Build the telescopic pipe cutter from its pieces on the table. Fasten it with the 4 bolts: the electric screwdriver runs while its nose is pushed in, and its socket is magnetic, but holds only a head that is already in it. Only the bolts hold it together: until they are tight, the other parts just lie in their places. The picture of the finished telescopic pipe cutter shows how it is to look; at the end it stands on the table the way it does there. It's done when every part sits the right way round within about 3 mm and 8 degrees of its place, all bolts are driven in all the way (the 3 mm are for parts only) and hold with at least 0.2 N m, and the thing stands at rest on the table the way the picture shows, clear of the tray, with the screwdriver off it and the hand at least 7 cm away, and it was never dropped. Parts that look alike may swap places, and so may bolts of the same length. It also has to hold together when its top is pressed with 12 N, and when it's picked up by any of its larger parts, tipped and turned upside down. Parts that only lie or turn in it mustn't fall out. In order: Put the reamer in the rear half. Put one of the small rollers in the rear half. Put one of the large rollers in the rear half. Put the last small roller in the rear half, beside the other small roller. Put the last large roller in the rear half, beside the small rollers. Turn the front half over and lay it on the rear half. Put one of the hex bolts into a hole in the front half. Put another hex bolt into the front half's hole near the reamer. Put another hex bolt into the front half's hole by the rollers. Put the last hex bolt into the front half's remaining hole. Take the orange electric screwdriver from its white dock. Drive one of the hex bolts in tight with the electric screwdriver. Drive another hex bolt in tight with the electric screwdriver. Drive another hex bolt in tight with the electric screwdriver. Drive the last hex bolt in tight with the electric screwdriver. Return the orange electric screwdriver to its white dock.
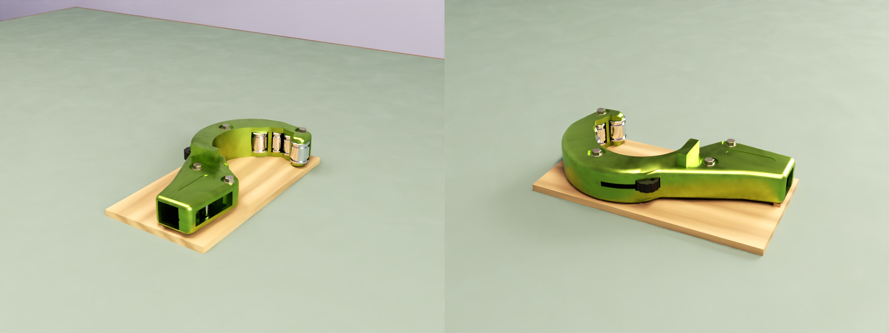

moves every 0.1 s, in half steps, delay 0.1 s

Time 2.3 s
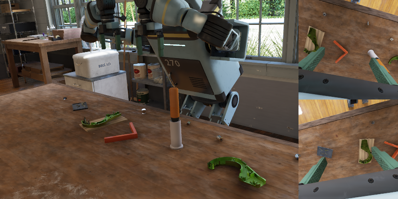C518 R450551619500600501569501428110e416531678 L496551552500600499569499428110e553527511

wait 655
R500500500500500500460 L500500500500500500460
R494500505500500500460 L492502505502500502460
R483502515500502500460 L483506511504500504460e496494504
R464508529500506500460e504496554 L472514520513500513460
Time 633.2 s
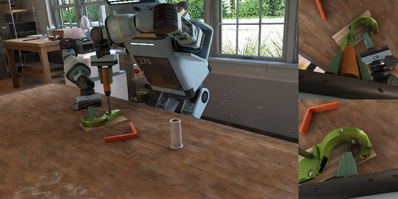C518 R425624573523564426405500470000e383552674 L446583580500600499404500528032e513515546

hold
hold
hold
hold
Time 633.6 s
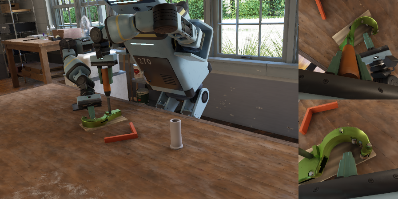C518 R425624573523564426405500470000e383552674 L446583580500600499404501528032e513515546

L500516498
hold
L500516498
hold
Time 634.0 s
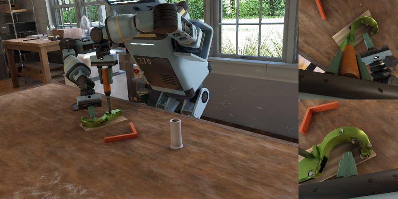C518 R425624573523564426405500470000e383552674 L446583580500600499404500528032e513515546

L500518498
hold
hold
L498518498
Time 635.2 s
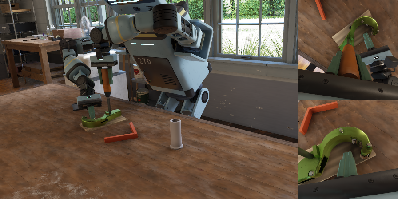C518 R425624573523564426405500470000e383552674 L446583580500600499404501528032e513516546

hold
hold
hold
hold
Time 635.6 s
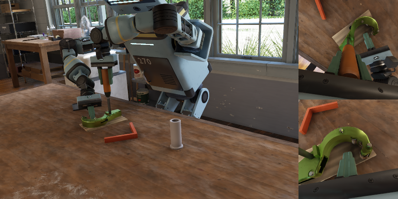C518 R425624573523564426405500470000e383552674 L446584580500600499404501528032e513516546

hold
hold
hold
hold
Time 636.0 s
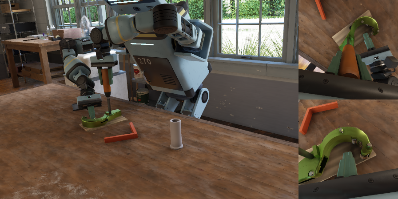C518 R425624573523564426405500470000e383552674 L446584580500600499404501528032e513516546

hold
hold
hold
hold
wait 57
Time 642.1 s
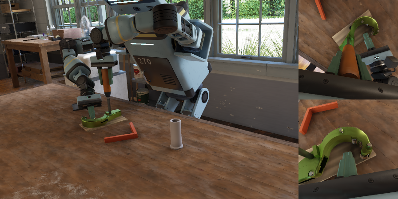C518 R425624573523564426405500470000e383552674 L446584580500600499404501528032e513516546

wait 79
L500512498
L498508498
L498498498
L500482498e504486504
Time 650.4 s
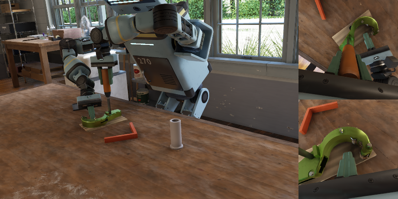C518 R425624573523564426405500470000e383552674 L446583580500600499404500528032e513516546

L498468494
L489452483
L473452466
L450470446
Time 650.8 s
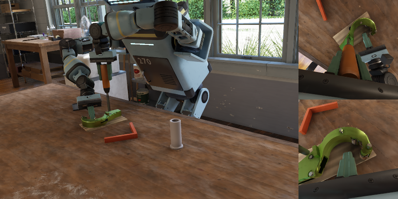C518 R425624573523564426405500470000e383552674 L445577578500600499404500528032e514513547

L439492433
L447514437
L462524451
L480522474
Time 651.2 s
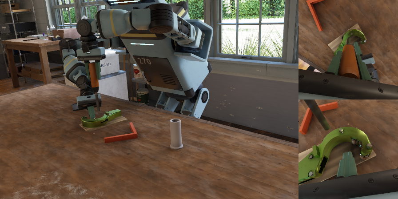C518 R425624573523564426405500470000e383552674 L434574565501600500404501528032e508516549

L493512491
L498504500
hold
L500500500
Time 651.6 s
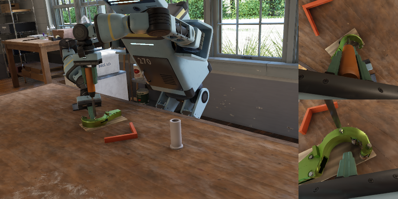C518 R425624573523564426405500470000e383552674 L431577562500600499404501528032e506518549

hold
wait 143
L498502500
L496506498
L496506498
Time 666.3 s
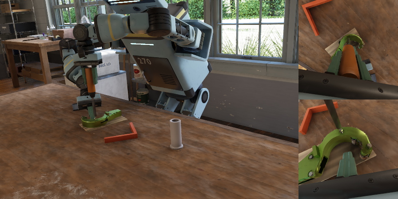C518 R425624573523564426405500470000e383552674 L431578562500600499404501528032e506518549

L498504498
L498506500
L498506498
L500506498
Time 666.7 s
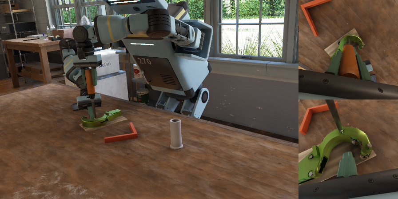C518 R425624573523564426405500470000e383552674 L431579562500600499404501528032e506519549

L500506498
L500508498
L498506498
L498510498
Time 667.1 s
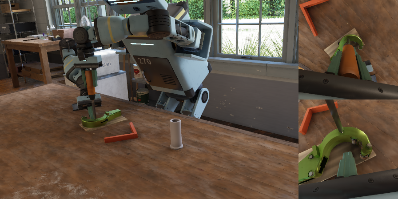C518 R425624573523564426405500470000e383552674 L431580562500600500404500528032e506520548

L498512498
L498514498
L498516498
hold
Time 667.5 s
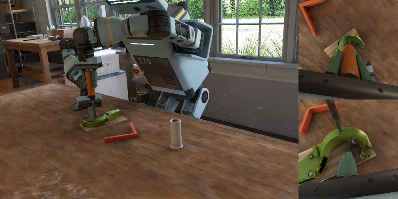C518 R425624573523564426405500470000e383552674 L431581562500600500404500528032e506520548

hold
hold
hold
hold
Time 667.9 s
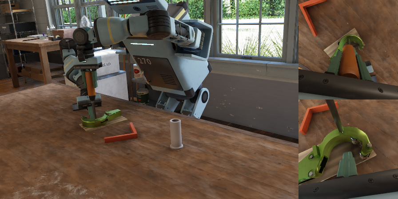C518 R425624573523564426405500470000e383552674 L431581562501600500404501528032e505520548

hold
L498512498
L498514498
L498514498
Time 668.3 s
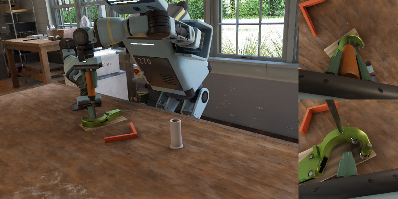C518 R425624573523564426405500470000e383552674 L431582562501600500404501528032e505520548

L498514498
L498516498
hold
hold
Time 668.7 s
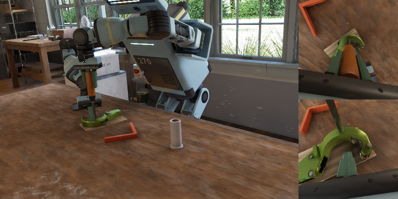C518 R425624573523564426405500470000e383552674 L431582562501600500404501528032e505520548

L500516496
hold
L498518498
hold
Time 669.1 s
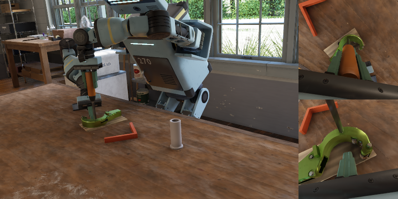C518 R425624573523564426405500470000e383552674 L431582562500600500404500528032e506521548

hold
hold
hold
hold
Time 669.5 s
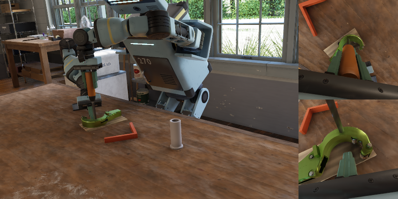C518 R425624573523564426405500470000e383552674 L431582562501600500404501528032e505521548

hold
hold
hold
L500516498
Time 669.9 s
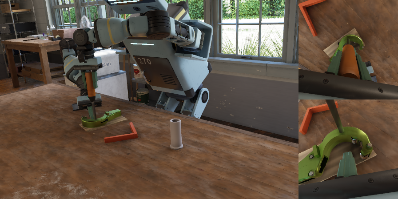C518 R425624573523564426405500470000e383552674 L431582562501600500404501528032e505521548

hold
hold
L500518496
hold
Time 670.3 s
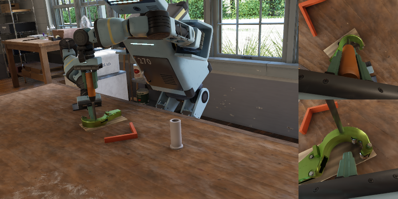C518 R425624573523564426405500470000e383552674 L431582562500600499404500528032e506521548

hold
hold
L500518496
hold
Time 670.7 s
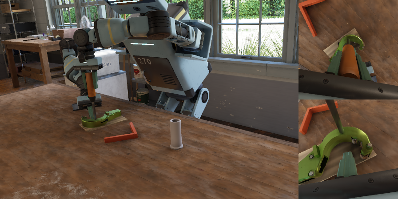C518 R425624573523564426405500470000e383552674 L431583562500600500404500528032e506521548

hold
hold
hold
hold
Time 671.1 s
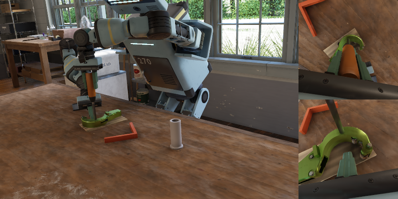C518 R425624573523564426405500470000e383552674 L431583562500600500404500528032e506521548

hold
hold
hold
hold
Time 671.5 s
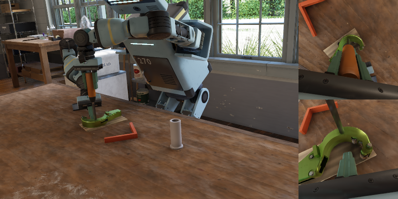C518 R425624573523564426405500470000e383552674 L431583562500600500404500528032e506521548

hold
hold
hold
hold
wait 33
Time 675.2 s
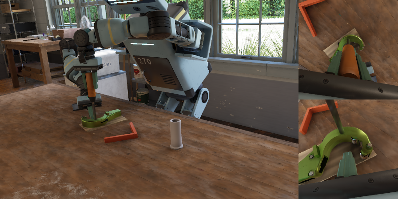C518 R425624573523564426405500470000e383552674 L431583562500600500404500528032e506521548

hold
hold
hold
hold
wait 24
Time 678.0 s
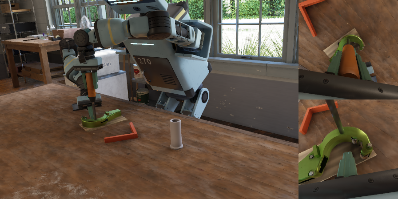C518 R425624573523564426405500470000e383552674 L431583562500600500404500528032e506521548

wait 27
L500512498
L498506498e498494504
L498494498
L498480498
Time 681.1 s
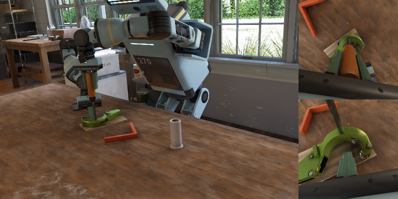C518 R425624573523564426405500470000e383552674 L431583562500600500404500528032e506520548

L490464503
L479448512
L457462531
L434484541
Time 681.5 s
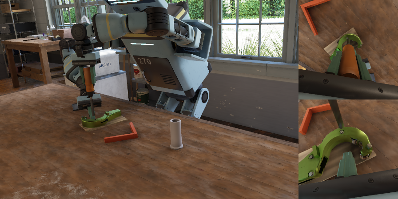C518 R425624573523564426405500470000e383552674 L429576563500600500404501528032e504517551

L433508539
L445520530
L469520515
L490514503
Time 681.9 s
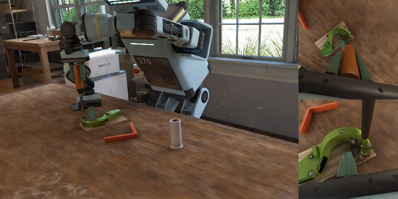C518 R425624573523564426405500470000e383552674 L416576571501600499404501528032e491520561

L498506498
hold
hold
hold
hold
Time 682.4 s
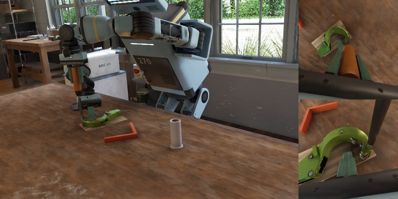C518 R425624573523564426405500470000e383552674 L414578572500600499404501528032e490521561

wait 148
L500500498
L500504498
L500508498
L500506498
L500504496
L500504498
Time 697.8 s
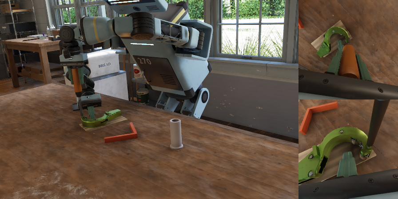C518 R425624573523564426405500470000e383552674 L415579571500600499404501528032e490521561

L500504498
L500504498
L500506498
L498508498
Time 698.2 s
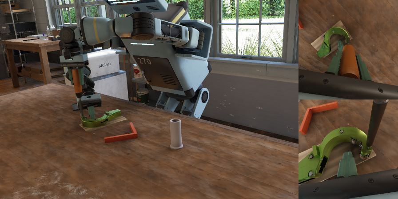C518 R425624573523564426405500470000e383552674 L415579571500600500404500528032e490522561

L498510498
L498514498
L500516500
L500516500
